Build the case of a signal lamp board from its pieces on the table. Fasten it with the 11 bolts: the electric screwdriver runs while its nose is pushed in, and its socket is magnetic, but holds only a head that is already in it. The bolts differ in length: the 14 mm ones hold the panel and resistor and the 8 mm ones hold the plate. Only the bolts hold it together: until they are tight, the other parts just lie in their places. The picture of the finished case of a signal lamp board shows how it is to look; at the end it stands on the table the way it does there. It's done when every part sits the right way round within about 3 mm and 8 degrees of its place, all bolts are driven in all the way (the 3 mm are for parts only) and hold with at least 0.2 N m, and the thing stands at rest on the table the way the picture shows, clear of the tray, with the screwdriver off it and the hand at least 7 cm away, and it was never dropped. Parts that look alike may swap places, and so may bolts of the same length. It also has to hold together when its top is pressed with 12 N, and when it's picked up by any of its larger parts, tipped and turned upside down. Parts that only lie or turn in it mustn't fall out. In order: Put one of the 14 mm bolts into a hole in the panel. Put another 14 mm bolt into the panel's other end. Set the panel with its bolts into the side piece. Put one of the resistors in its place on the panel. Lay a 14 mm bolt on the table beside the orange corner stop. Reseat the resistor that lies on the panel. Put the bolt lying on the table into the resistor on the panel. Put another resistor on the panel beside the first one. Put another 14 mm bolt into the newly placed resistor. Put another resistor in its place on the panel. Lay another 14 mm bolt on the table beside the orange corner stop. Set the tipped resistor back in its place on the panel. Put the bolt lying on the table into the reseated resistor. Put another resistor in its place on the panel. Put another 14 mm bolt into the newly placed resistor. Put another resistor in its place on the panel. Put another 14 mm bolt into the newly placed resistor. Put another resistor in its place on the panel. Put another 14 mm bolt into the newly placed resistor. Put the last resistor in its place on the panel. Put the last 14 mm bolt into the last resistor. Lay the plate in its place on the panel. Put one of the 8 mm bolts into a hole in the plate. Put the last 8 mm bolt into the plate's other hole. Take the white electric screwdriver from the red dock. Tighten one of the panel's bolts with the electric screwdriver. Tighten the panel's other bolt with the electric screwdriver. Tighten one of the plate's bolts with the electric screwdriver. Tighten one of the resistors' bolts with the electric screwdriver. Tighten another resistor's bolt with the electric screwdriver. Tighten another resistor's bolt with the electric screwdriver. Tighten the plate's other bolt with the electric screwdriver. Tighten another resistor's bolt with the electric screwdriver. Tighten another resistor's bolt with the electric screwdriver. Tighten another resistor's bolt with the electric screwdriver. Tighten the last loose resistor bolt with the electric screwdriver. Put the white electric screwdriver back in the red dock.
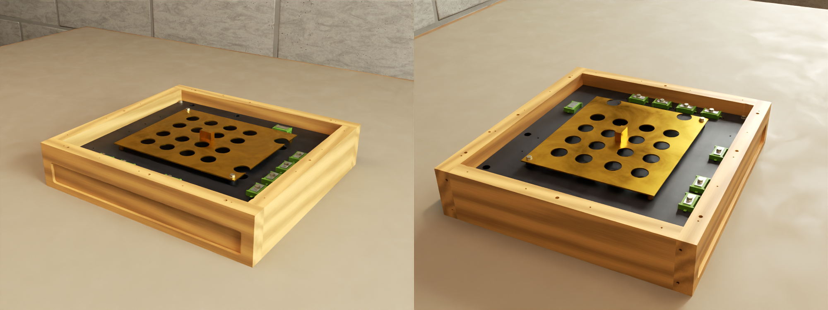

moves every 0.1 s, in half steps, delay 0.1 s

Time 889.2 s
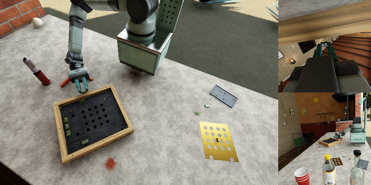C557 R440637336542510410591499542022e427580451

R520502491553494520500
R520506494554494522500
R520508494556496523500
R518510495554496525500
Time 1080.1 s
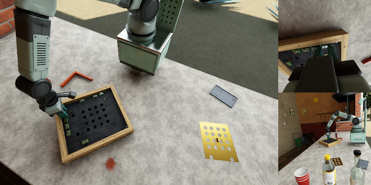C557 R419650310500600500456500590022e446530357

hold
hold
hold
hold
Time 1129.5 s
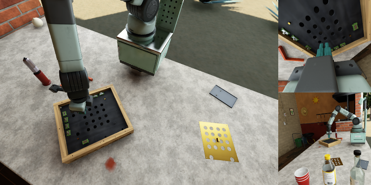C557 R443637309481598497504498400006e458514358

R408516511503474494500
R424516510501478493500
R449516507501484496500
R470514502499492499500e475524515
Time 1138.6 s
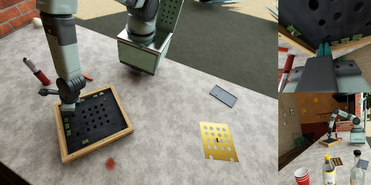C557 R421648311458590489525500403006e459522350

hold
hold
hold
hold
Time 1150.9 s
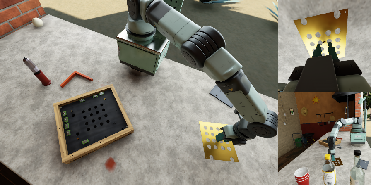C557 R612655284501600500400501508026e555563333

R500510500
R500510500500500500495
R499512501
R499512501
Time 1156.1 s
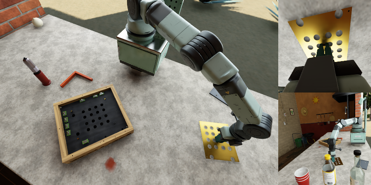C557 R612659284500600500400500509007e556566333

R463436503500508500500
R434444508501512501500
R414454511501516501500
R405464514500518500500
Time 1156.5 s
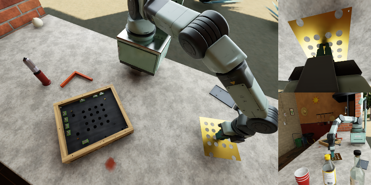C557 R603647285500600500401500514007e548549331

R398470513500518500500e424426496
R398476513503518500500
R397480515501520501500
R398484516500520500500
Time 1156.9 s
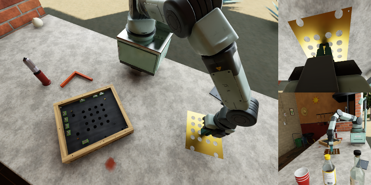C557 R582640288500600500404500528007e532533330

R397484515500520500500
R397484515501518501500
R394486515501518501500e434462514
R396490516500520500500
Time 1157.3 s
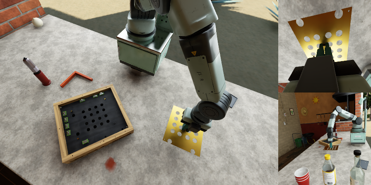C557 R559637292500600500409500542007e519521333

R396490516500520500500
R397490515500520500500
R397492512500518500500
R396496513501518501500
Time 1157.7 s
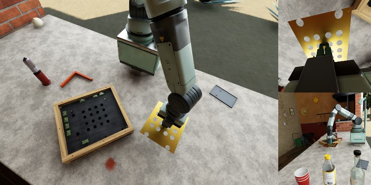C557 R537635295500600499416501555007e505514337

R398498513503520500500
R396498513500520500500e435490521
R400498514500518500500
R398498516500518500500
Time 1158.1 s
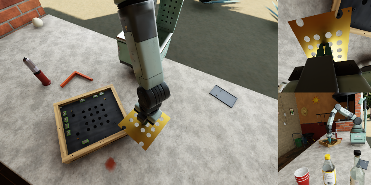C557 R514635298500600500425500566007e492511342

R396500516500520500500
R396502513500520500500
R397504512501518501500
R397506515501518501500
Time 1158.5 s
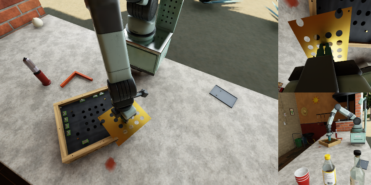C557 R491635301501600500436500577007e480510347

R398508516500520500500
R400512514500520500500e440516525
R408514511500518500500
R422516511499514501500
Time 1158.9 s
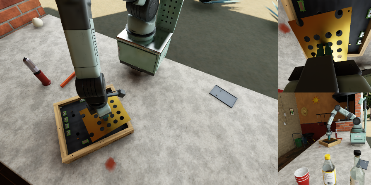C557 R468638304500600500448500585007e467513352

R441516510499510501500
R463514506500506500500
R482508502500504500500
R492506500
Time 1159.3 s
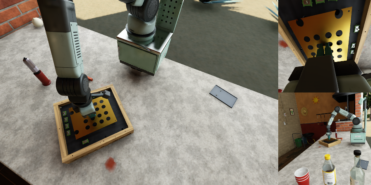C557 R455641306500600500455500589007e460517354

hold
hold
hold
hold
R500498500
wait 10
R500500500
R500506500
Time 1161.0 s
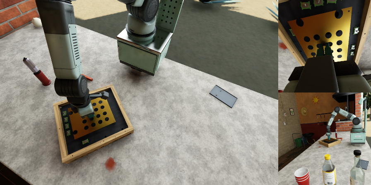C557 R454642307500600500456500590007e459517354

R500508500
R500508500
R500508500
R499508501
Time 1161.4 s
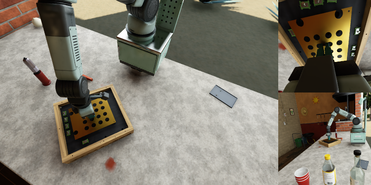C557 R454644306500600500456500590007e459519353

R499506501
R500504500
R500504500
R500502500
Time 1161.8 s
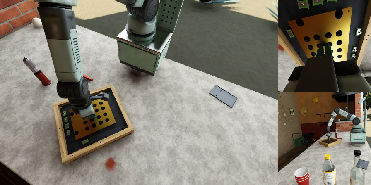C557 R454646307500600500456500590007e459520352

R500502500
R500502500
R500502500
R500502500
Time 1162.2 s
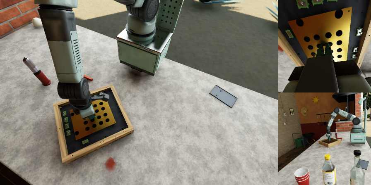C557 R454647307500600500456500590007e459520352

R500504500
R500504500
R500502500
R500498500
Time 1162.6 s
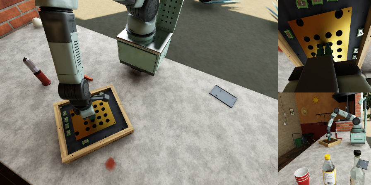C557 R454648307500600500456500590007e459521351

hold
hold
hold
hold
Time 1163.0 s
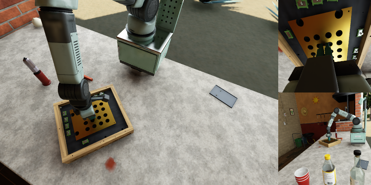C557 R454648307500600500456500590007e459521351

hold
hold
hold
hold
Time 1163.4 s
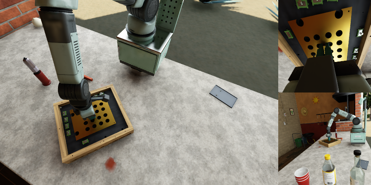C557 R454648307500600500456500590007e459521351

hold
hold
hold
hold
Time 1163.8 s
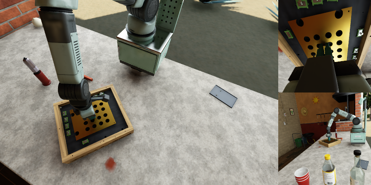C557 R454648307500600500456500590007e459521351

hold
hold
hold
hold
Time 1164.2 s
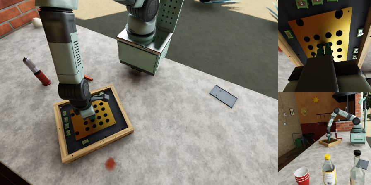C557 R454648307500600500456500590007e459521351

hold
hold
hold
hold
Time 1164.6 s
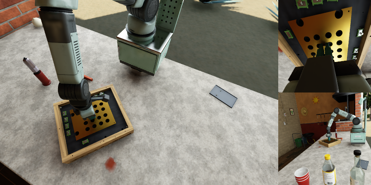C557 R454648307500600500456500590007e459521351

hold
hold
hold
hold
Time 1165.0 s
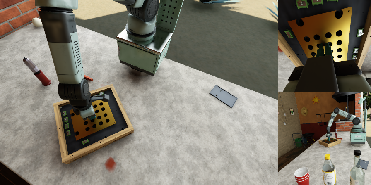C557 R454648307500600500456500590007e459521351

hold
hold
hold
hold
